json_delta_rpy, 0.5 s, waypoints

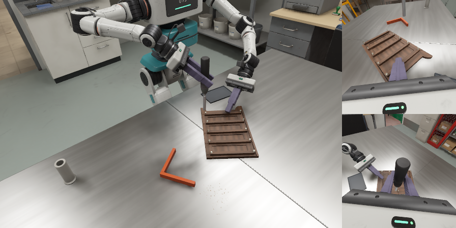R 603 -245 259, 57 52 -64, 67 -74 0, 31. L 589 -104 37, 25 -78 -57, -95 -30 0, 0. Base. Camera 1119 -747 703, -65 41 -64, 58 81 -8

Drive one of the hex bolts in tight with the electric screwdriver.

{"right": {"position": {"x": 22.9, "y": 120.0, "z": -17.5}, "rotation": {"roll": 0.3, "pitch": -0.1, "yaw": 10.6}, "grip": 0.00}, "left": {"position": {"x": -2.2, "y": 2.0, "z": -10.8}, "rotation": {"roll": 1.2, "pitch": 0.7, "yaw": -0.2}}}
